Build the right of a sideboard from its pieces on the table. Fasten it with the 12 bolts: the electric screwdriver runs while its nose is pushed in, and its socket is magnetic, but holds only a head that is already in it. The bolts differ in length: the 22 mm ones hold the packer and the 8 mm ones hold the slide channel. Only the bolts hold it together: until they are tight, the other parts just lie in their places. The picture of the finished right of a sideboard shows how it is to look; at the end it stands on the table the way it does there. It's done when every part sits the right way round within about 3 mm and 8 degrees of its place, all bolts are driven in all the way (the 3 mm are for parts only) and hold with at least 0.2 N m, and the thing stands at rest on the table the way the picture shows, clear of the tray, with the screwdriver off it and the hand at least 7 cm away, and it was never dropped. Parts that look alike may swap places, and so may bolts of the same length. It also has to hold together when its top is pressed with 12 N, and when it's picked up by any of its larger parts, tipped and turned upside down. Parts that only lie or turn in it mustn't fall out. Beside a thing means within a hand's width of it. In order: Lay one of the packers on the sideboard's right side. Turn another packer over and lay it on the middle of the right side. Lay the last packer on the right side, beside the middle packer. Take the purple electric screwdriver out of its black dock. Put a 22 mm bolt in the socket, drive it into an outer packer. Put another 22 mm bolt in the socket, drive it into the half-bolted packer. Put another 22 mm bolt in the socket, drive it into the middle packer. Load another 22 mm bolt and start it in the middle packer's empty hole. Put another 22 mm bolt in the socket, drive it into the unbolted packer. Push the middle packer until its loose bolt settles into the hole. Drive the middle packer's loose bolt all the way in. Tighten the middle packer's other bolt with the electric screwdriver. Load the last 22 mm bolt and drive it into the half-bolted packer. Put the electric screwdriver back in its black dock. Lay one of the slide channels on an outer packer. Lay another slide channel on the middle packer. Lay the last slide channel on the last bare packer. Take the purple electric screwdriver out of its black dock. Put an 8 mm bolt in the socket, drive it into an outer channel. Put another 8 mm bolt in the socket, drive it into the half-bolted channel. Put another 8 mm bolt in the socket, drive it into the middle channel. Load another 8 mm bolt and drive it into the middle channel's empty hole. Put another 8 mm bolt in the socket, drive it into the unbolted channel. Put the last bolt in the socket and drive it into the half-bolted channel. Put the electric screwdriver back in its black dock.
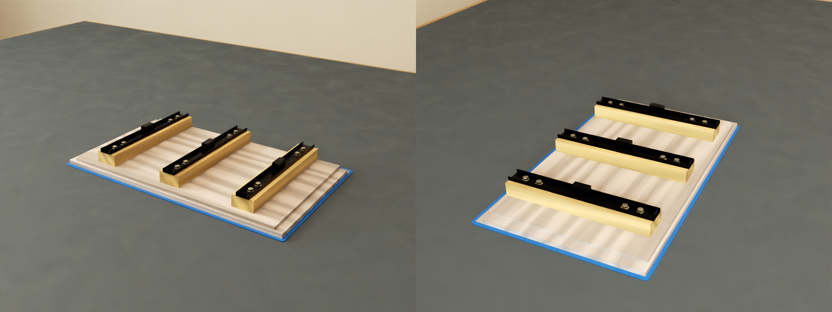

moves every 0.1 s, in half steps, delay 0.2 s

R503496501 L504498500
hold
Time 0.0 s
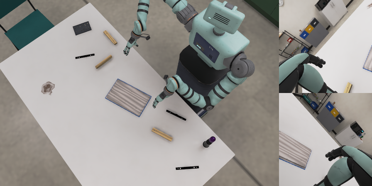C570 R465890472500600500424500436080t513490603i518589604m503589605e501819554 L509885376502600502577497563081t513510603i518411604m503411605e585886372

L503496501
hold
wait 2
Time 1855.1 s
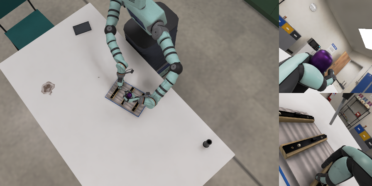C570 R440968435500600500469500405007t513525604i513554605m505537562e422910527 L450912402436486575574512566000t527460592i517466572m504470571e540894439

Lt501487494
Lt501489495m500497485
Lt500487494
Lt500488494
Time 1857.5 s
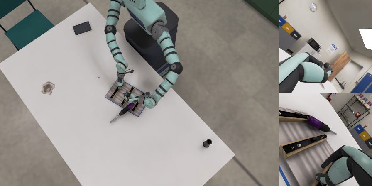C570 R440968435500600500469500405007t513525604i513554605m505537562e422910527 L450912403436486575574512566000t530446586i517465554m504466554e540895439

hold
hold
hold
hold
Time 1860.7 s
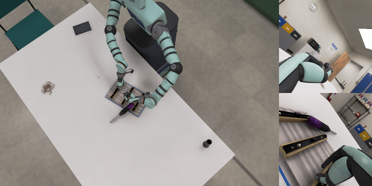C570 R440968435500600500469500405007t513525604i513554605m505537562e422910527 L450912403436486575574512566000t530446586i517465554m504466554e540895439

hold
hold
hold
hold
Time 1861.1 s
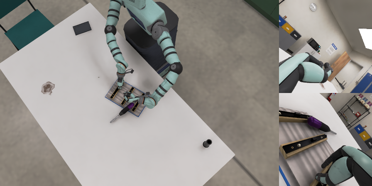C570 R440968435500600500469500405007t513525604i513554605m505537562e422910527 L450912403436486575574512566000t530446586i517465554m504466554e540895439

hold
hold
R498496508
R496496509
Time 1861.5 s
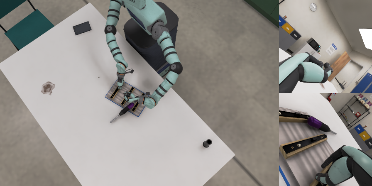C570 R440968435500600500469500405007t513525604i513554605m505537562e422910527 L450912403436486575574512566000t530446586i517465554m504466554e540895439

R497498506499502503500
R498498505
R500498504500500500500
hold
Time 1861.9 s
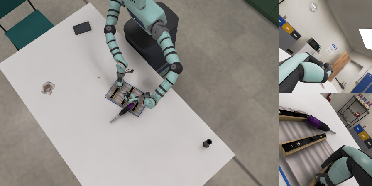C570 R439968436499600500468500405007t513525604i513554605m505537562e421910528 L450912403436486575574512566000t530446586i517465554m504466554e540894439

hold
hold
hold
hold
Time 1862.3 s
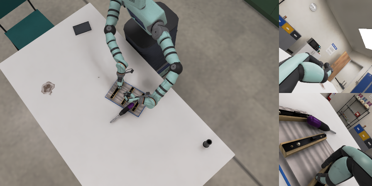C570 R439968436499600500468500405007t513525604i513554605m505537562e421910528 L450912403436486575574512566000t530446586i517465554m504466554e540895439

hold
hold
hold
hold
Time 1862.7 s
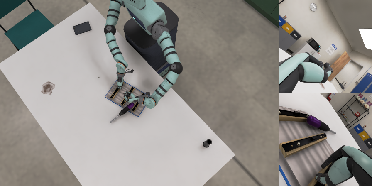C570 R439968436499600500468500405007t513525604i513554605m505537562e421910528 L450912403436486575574512566000t530446586i517465554m504466554e540895439

R498498504499500498500e501494497
R497498502
hold
hold
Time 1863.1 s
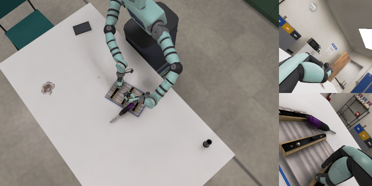C570 R439968436500600500468500405007t513525604i513554605m505537562e421909527 L451912403436486575574512566000t530446586i517465554m504466554e540895439

hold
hold
hold
hold
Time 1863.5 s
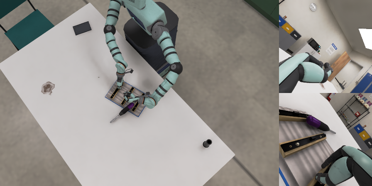C570 R439968436500600500468500405007t513525604i513554605m505537562e421909527 L450912403436486575574512566000t530446586i517465554m504466554e540895439

hold
hold
hold
hold
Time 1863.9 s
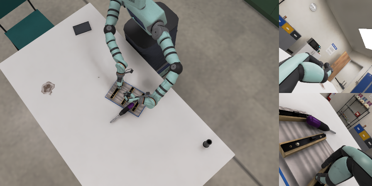C570 R439968436500600500468500405007t513525604i513554605m505537562e421909527 L450912403436486575574512566000t530446586i517465554m504466554e540895439

hold
R498498505
R499498507e499496498
R499498507
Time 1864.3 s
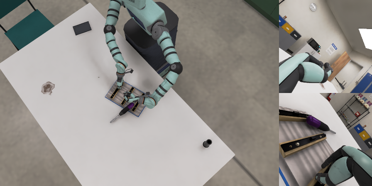C570 R439968436500600500468500405007t514525604i513554605m505537562e421909527 L450912403436486575574512566000t530446586i517465554m504466554e540895439

R498498505
hold
hold
hold
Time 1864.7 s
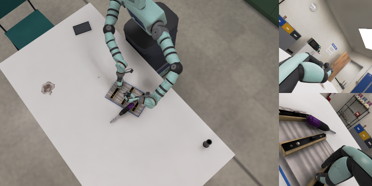C570 R439968436500600500468500405007t514525604i513554605m505537562e420908527 L450912403436486575574512566000t530446586i517465554m504466554e540895439

hold
hold
hold
hold
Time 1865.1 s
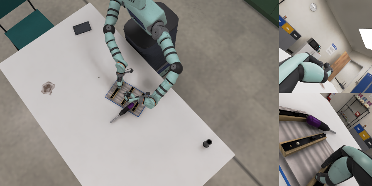C570 R439968436500600500468500405007t514525604i513554605m505537562e420908527 L450912403436486575574512566000t530446586i517465554m504466554e540895439

hold
hold
hold
hold
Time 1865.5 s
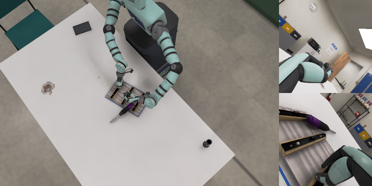C570 R439968436500600500468500405007t514525604i513554605m505537562e420908527 L450912403436486575574512566000t530446586i517465554m504466554e540895439

hold
hold
hold
hold
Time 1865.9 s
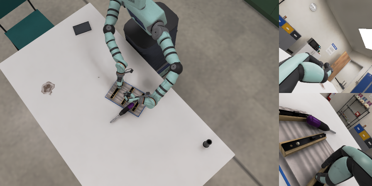C570 R439968436500600500468500405007t514525604i513554605m505537562e420908527 L450912403436486575574512566000t530446586i517465554m504466554e540895439

hold
hold
hold
hold
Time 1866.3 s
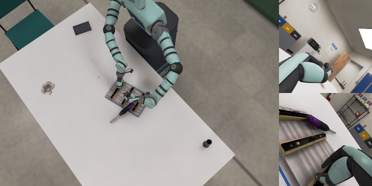C570 R439968436500600500468500405007t514525604i513554605m505537562e420908527 L450912403436486575574512566000t530446586i517465554m504466554e540895439

hold
hold
hold
hold
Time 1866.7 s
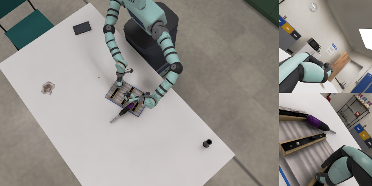C570 R439968436500600500468500405007t514525604i513554605m505537562e420908527 L450912403436486575574512566000t530446586i517465554m504466554e540895439

hold
hold
hold
hold
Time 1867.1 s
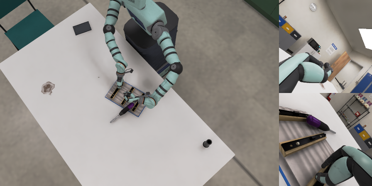C570 R439968436500600500468500405007t514525604i513554605m505537562e420908527 L450912403436486575574512566000t530446586i517465554m504466554e540895439

hold
hold
hold
hold
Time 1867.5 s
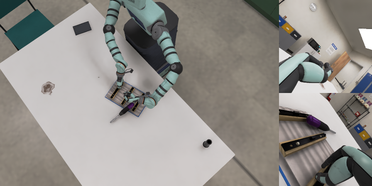C570 R439968436500600500468500405007t514525604i513554605m505537562e420908527 L450912403436486575574512566000t530446586i517465554m504466554e540895439

hold
hold
hold
hold
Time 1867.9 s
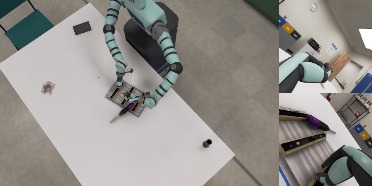C570 R439968436500600500468500405007t514525604i513554605m505537562e420908527 L450912403436486575574512566000t530446586i517465554m504466554e540895439

hold
hold
hold
hold
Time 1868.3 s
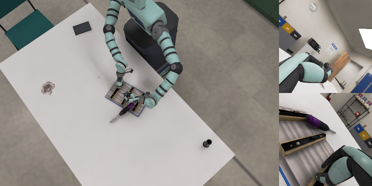C570 R439968436500600500468500405007t514525604i513554605m505537562e420908527 L450912403436486575574512566000t530446586i517465554m504466554e540895439

hold
hold
hold
hold
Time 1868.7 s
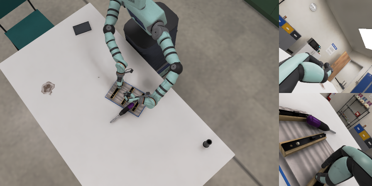C570 R439968436500600500468500405007t514525604i513554605m505537562e420908527 L450912403436486575574512566000t530446586i517465554m504466554e540895439

hold
hold
hold
hold
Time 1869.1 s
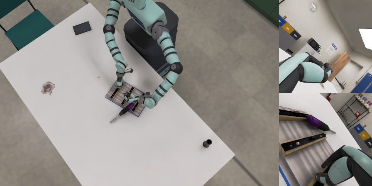C570 R439968436500600500468500405007t514525604i513554605m505537562e420908527 L450912403436486575574512566000t530446586i517465554m504466554e540895439

hold
hold
hold
hold
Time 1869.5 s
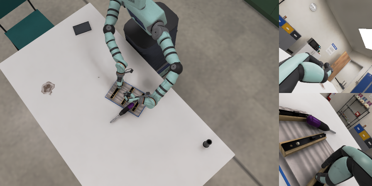C570 R439968436500600500468500405007t514525604i513554605m505537562e420908527 L450912403436486575574512566000t530446586i517465554m504466554e540895439

hold
R498498504500498500500
hold
hold
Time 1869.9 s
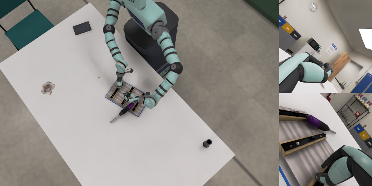C570 R439968436500600500469500405007t514525604i513554605m505537562e420908527 L450912403436486575574512566000t530446586i517465554m504466554e540895439

Rt498499500
R498498505
hold
hold
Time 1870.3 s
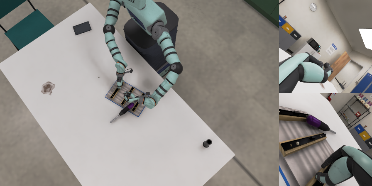C570 R439968436500600500469500405007t515526604i513554605m505537562e420908527 L450912403436486575574512566000t530446586i517465554m504466554e540895439

hold
hold
hold
hold
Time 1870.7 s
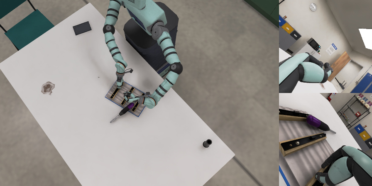C570 R438968436500600500469500405006t515526604i513554605m505537562e419908527 L450912403436486575574512566000t530446586i517465554m504466554e540895439

hold
hold
R498498505499500503500
hold
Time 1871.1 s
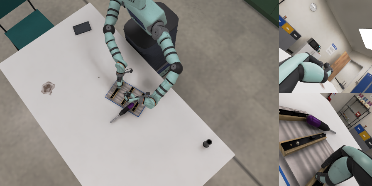C570 R438968436500600500469500405006t515526604i513554605m505537562e419908527 L450912403436486575574512566000t530446586i517465554m504466554e540895439

R498500504
hold
hold
hold
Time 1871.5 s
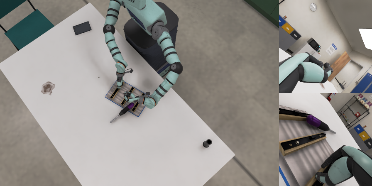C570 R438968436499600500469500405006t515526604i513554605m505537562e420908527 L451912403436486575574512566000t530446586i517465554m504466554e540895439

hold
hold
hold
hold
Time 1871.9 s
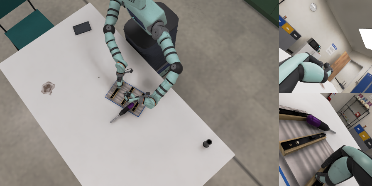C570 R438968436499600500469500405006t515526604i513554605m505537562e420908527 L451912403436486575574512566000t530446586i517465554m504466554e540895439

hold
hold
hold
hold
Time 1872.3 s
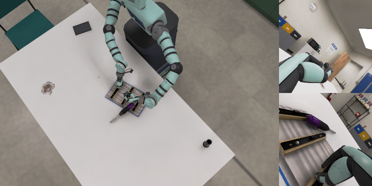C570 R438968436499600500469500405006t515526604i513554605m505537562e420908527 L450912403436486575574512566000t530446586i517465554m504466554e540895439

R497498506499500498500
R497500506499502498500
R497500506
hold
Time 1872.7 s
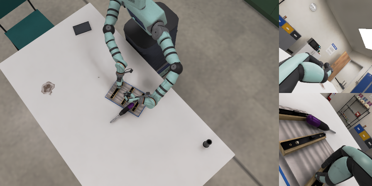C570 R438968436500600500468500405006t516526604i513554605m505537562e419908527 L450912403436486575574512566000t530446586i517465554m504466554e540895439

hold
Rt495498501
hold
hold
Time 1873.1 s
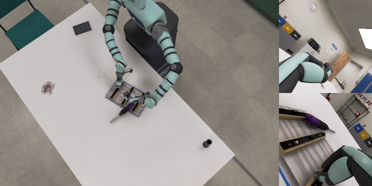C570 R438968436500600500468500405006t517527604i513554605m505537562e419908527 L451912403436486575574512566000t530446586i517465554m504466554e540895439

L499496503
Rt496498500
R498500504
hold
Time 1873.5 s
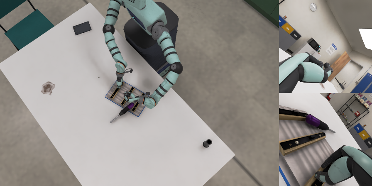C570 R438968436500600500468500405006t516527605i513554605m505537562e419908527 L451912403436486575574512566000t530446586i517465554m504466554e540895439

hold
hold
hold
R496500505500498500500
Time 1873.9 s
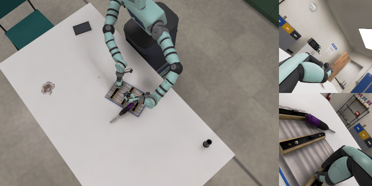C570 R438968436500600500468500405006t517527604i513554605m505537562e419908527 L450912403436486575574512566000t530446586i517465554m504466554e540895439

hold
hold
hold
hold
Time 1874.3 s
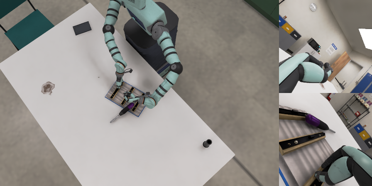C570 R438968436500600500468500405005t518527604i513554605m505537562e419908528 L451912403436486575574512566000t530446586i517465554m504466554e540895439

hold
hold
hold
hold
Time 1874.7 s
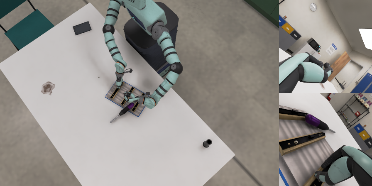C570 R437968436500600500468500405005t518527604i513554605m505537562e419908528 L451912403436486575574512566000t530446586i517465554m504466554e540895439

hold
hold
hold
hold
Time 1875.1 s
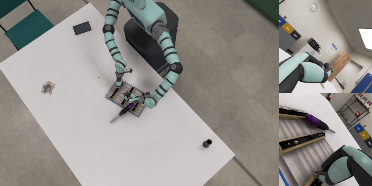C570 R437968436500600500468500405005t518527604i513554605m505537562e419908528 L451912403436486575574512566000t530446586i517465554m504466554e540895439

hold
hold
hold
hold
